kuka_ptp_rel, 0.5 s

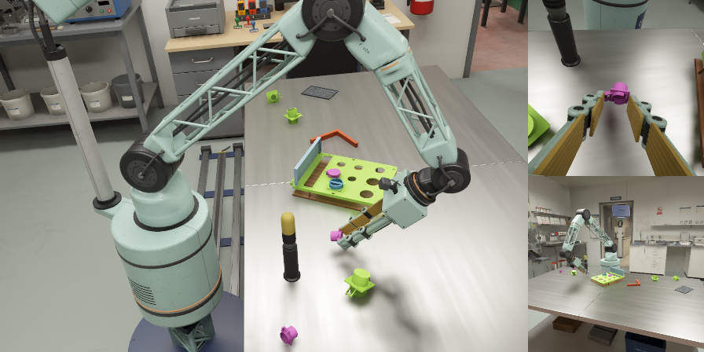R joints 71 47 104 1 73 0, 216 -508 817, -21 66 -72, 95 31 1, 43. Torso joints 6. Base. Camera -683 -900 1708, 66 49 -57, 54 -84 -9

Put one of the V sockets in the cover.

PTP_REL {A1 -0.01, A2 -0.10, A3 -0.01, A4 0.00, A5 0.11, A6 0.01}
GRIP(33.9)
